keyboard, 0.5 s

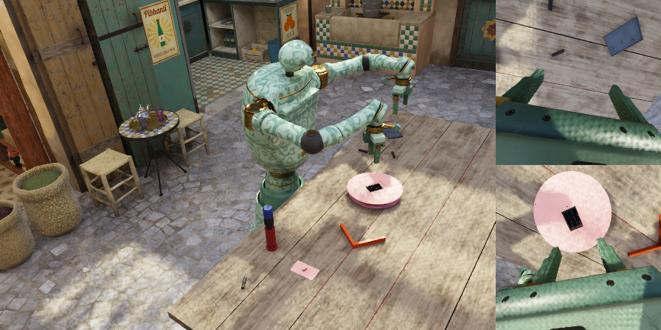R 419 963 1488, 1 100 0, 7 -1 -100, 60. L 641 938 1867, 0 100 0, 64 0 77, 110. Base. Camera 1173, -6 54 84, 99 11 0

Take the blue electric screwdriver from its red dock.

R> a84 r26 s52 e9
